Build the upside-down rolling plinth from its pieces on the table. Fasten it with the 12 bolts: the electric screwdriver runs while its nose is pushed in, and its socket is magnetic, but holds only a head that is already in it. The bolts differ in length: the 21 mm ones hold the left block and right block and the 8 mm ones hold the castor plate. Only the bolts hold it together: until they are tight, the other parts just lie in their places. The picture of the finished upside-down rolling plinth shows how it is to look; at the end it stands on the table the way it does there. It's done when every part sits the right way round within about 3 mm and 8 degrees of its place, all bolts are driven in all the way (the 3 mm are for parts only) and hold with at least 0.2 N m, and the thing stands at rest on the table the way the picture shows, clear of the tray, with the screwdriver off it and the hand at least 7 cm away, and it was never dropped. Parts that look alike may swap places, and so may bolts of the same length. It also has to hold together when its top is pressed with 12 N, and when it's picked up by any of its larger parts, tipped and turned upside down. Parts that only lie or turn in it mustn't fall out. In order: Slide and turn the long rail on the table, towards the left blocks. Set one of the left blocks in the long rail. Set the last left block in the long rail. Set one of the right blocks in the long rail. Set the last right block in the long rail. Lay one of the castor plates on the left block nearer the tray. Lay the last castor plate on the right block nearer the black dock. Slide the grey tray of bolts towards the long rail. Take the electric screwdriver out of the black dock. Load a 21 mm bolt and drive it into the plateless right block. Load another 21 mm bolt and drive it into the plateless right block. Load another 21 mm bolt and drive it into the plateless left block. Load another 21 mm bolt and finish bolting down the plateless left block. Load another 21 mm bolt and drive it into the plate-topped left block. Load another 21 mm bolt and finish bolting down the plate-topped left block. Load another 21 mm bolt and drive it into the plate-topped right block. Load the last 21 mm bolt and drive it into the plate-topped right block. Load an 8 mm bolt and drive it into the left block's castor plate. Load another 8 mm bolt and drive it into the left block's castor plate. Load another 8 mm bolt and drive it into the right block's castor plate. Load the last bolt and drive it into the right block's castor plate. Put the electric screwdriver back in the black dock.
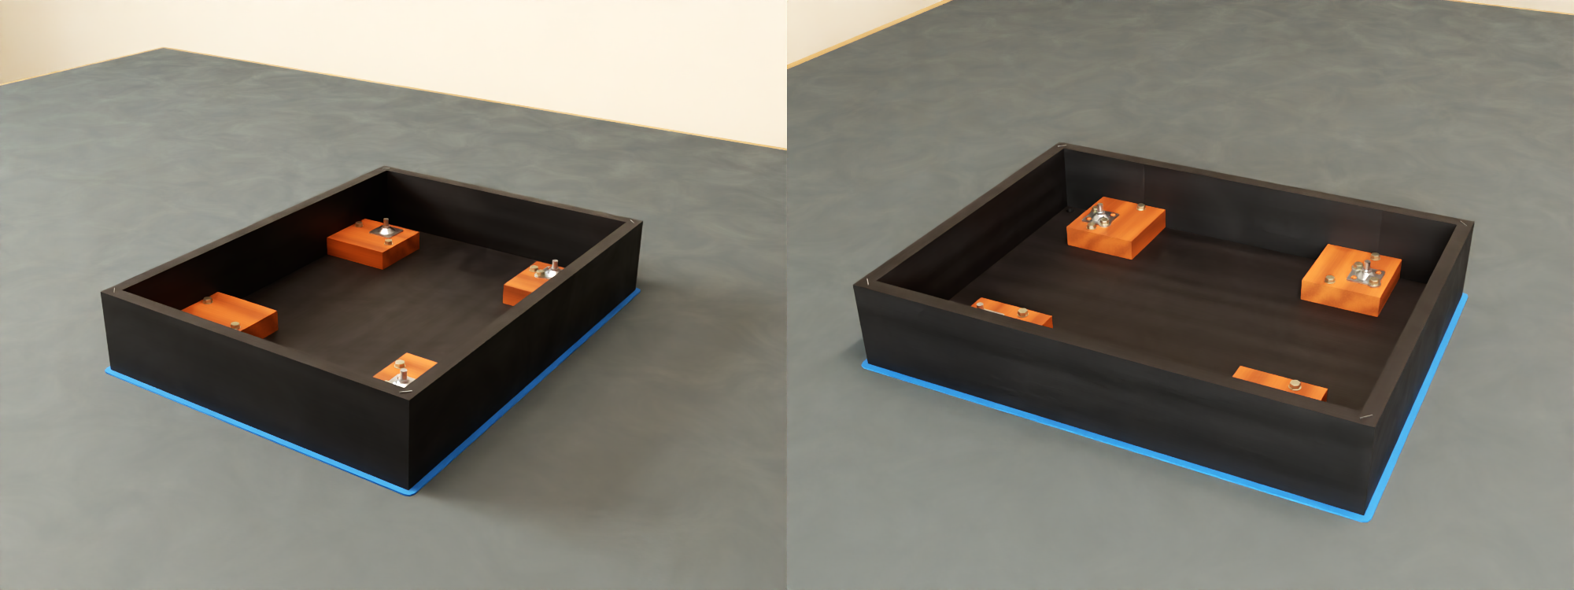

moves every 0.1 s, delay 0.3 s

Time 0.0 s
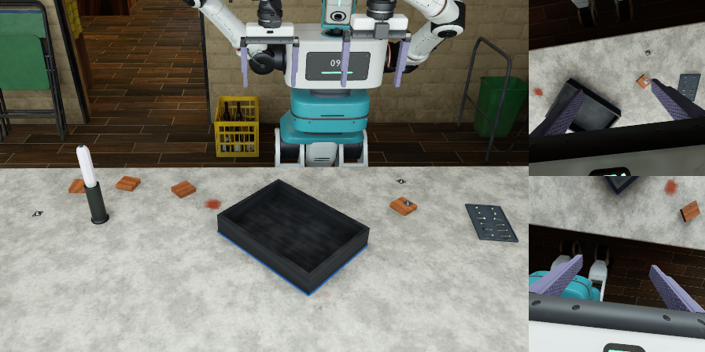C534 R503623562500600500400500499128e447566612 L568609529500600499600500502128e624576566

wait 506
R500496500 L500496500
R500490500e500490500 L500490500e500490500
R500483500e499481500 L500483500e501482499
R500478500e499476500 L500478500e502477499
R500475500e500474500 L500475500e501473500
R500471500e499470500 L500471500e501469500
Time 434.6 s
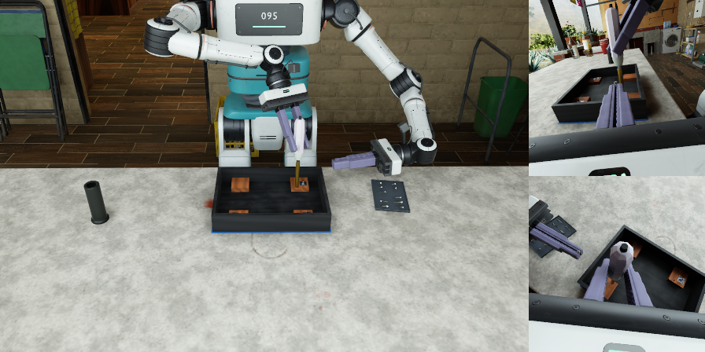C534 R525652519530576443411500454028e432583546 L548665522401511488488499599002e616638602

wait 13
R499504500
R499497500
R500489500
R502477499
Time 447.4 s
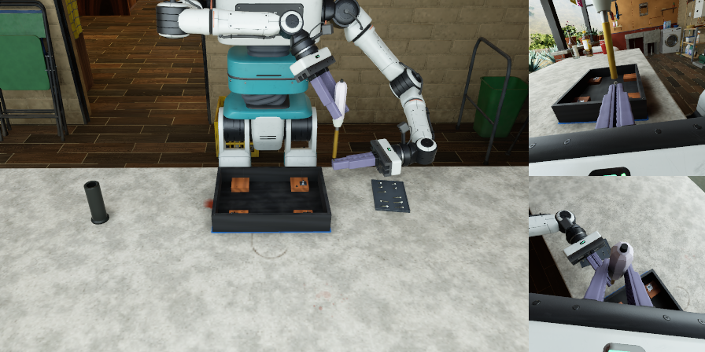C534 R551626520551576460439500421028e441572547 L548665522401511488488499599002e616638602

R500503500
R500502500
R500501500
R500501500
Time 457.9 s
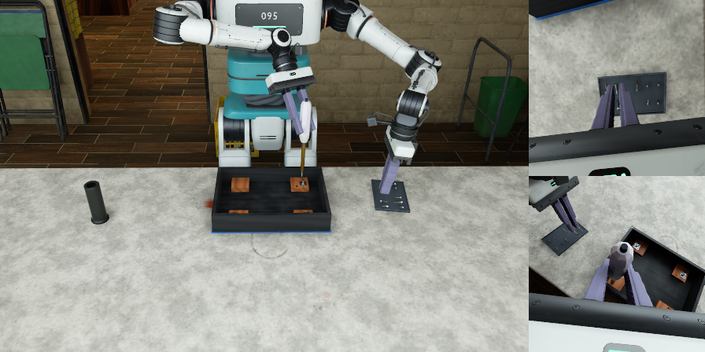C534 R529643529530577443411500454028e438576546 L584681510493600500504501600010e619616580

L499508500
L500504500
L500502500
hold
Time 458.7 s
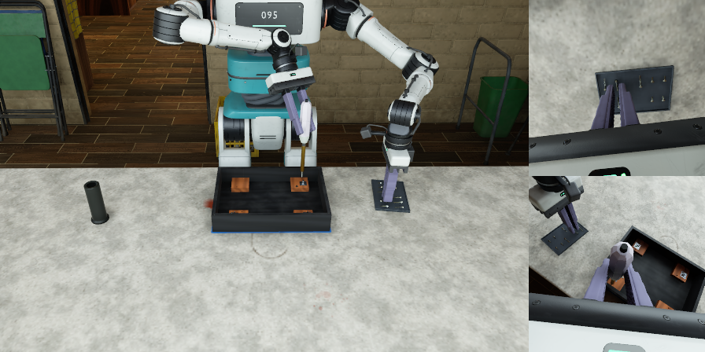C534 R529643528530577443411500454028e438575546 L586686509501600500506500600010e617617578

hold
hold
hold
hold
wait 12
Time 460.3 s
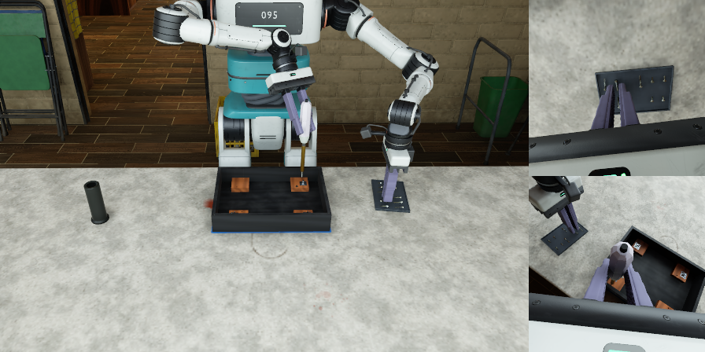C534 R529643528530577443411500454028e438575546 L586686509501600500506500600010e617617578

hold
hold
hold
hold
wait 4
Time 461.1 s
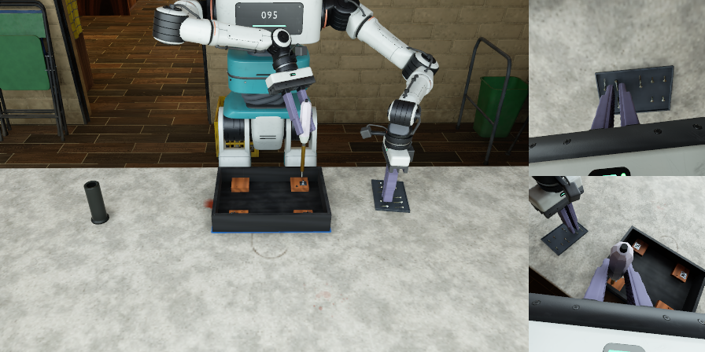C534 R529643528530577443411500454028e438575546 L586686509501600500506500600010e617617578

hold
hold
hold
hold
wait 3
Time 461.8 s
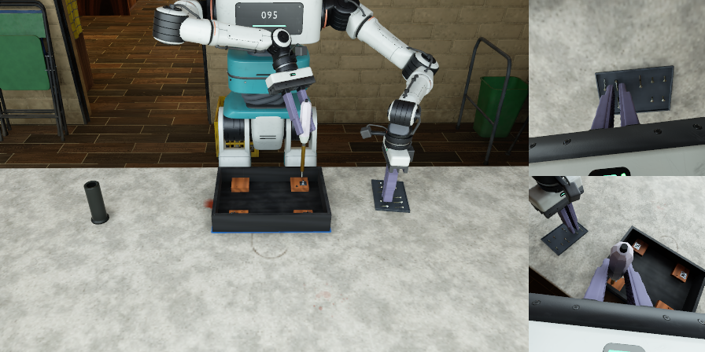C534 R529643528530577443411500454028e438575546 L586686509501600500506500600010e617617578

hold
hold
hold
hold
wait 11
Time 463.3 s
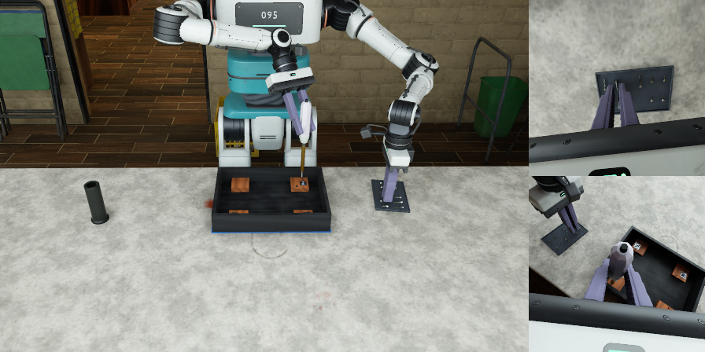C534 R529643528530577443411500454028e438575546 L586686509501600500506500600010e617617578

hold
hold
hold
hold
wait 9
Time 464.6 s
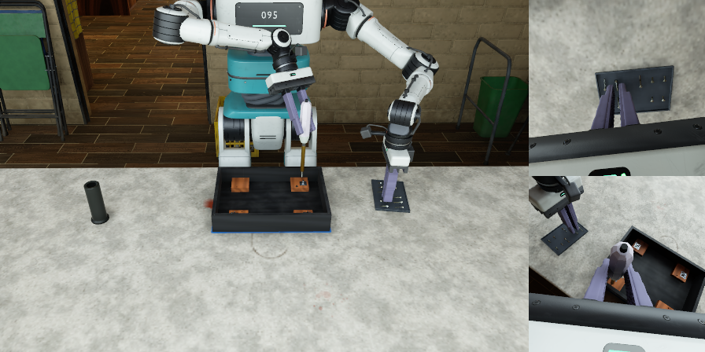C534 R529643528530577443411500454028e438575546 L586686509501600500506500600010e617617578

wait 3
R500500501 L500502501
L501505501
R500500502 L501505500
R500500502 L500504500
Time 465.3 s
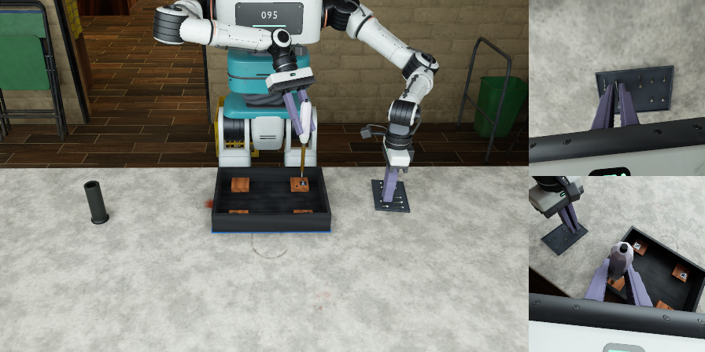C534 R529644529530577443411500454028e438575546 L586687509501600500506500600010e617617578

R500501501 L499504500
R500503501 L500504500
R500503500
R500502500 L500500500500500500490
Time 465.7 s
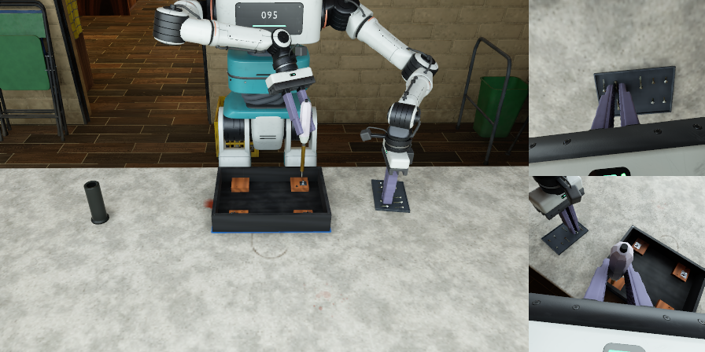C534 R529644529530577443411500454028e439576546 L586689509501600500506500600010e616617579

R500502500
hold
R500502500 L500500500
R499503501
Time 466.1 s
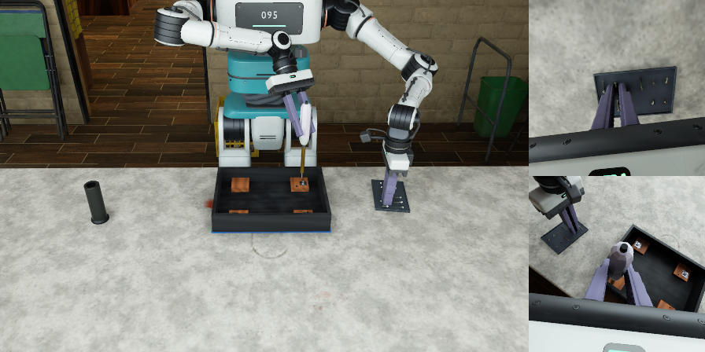C534 R529646529530577443411500454028e439577546 L586689509501600500506500600010e616618579

R499502501
R500501500
R500500500
hold
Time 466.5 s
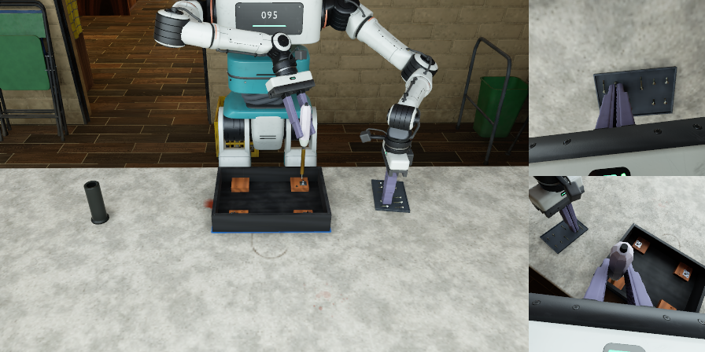C534 R529647529530577443411500454028e439577546 L586689509501600500506500600002e616618579

hold
hold
hold
hold
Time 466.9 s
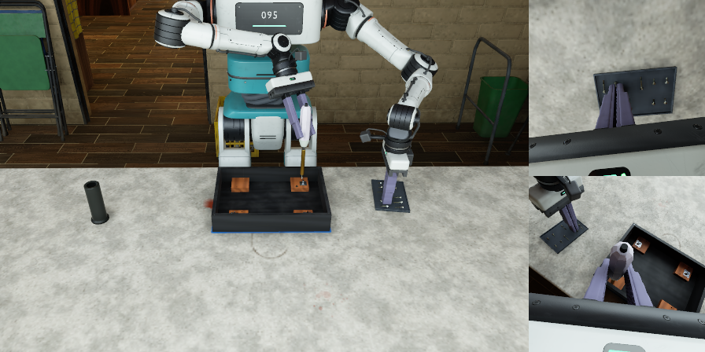C534 R529647529530577443411500454028e439577546 L586689509501600500506500600002e616618579

hold
hold
hold
hold
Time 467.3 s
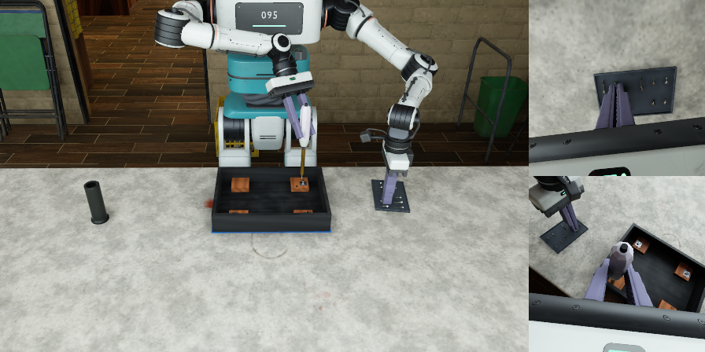C534 R529647529530577443411500454028e439577546 L586689509501600500506500600002e616618579

hold
hold
hold
hold
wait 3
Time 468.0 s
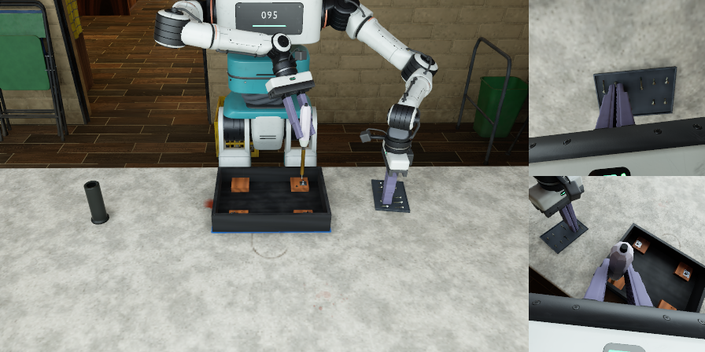C534 R529647529530577443411500454028e439577546 L586689509501600500506500600002e616618579

R500500500 L500496500
R500502500 L500487500500500501500
R500504500 L497483501500500504500
R499505501 L491487503499499510500
R499506501 L486492505499498515500
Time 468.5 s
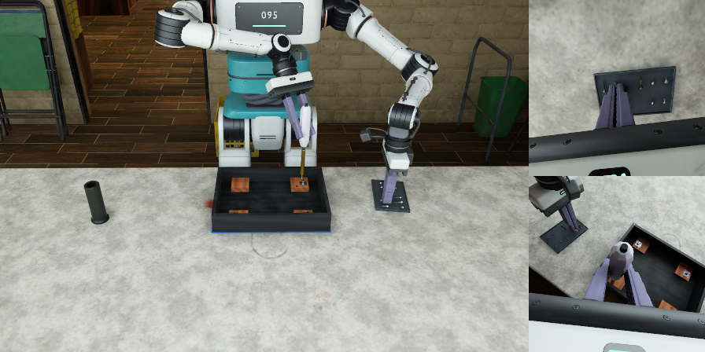C534 R529647529530577443411500454028e439577546 L586688509501600500506500600002e616617579

R500506501 L485493506499498518500
R499507501 L484494506498498519500
R499509501500500500500 L484495505498498519500
R499509501 L485494505499498519500
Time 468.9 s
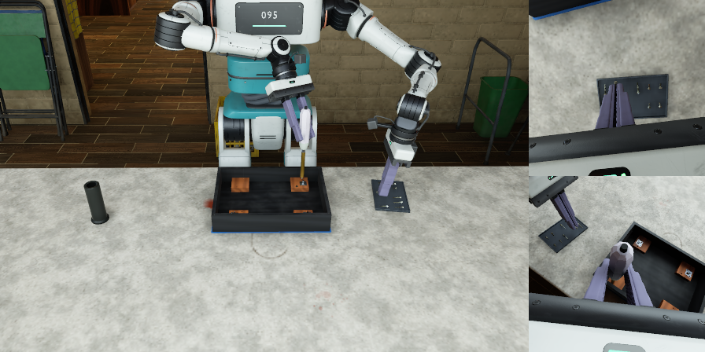C534 R529649529530576443411500454028e439579546 L582682511484599499503502600002e620616582

L485494505500497519500
L485494505500497518500
L485493505499498518500
L485492506499499519500e505505512
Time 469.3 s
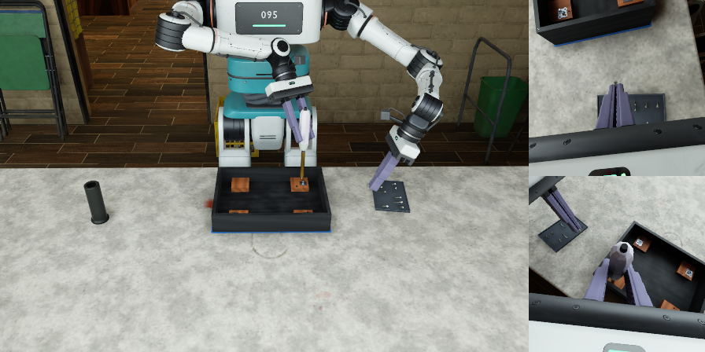C534 R529650530530576442411500454028e440580546 L575679514457590495499505600002e623618589

R500508500 L485492506500498519500
L485492505500498519500
L486492505500499519500
L486492505500499519500
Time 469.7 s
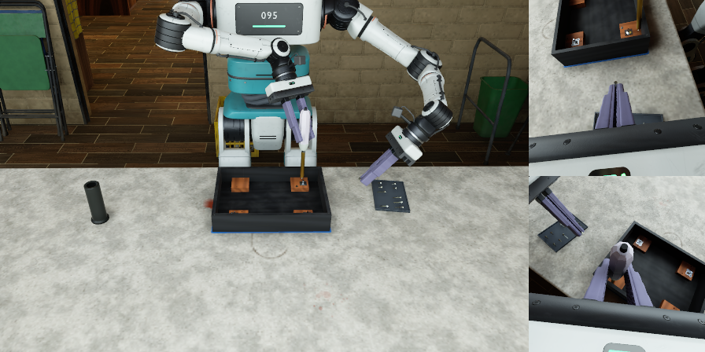C534 R529650530530576442411500454028e440580546 L568676516433574492494505600002e625620595

L487491505500499519500
L487491506500499519500
R499508500 L486491506500499519500
L487491506500499518500
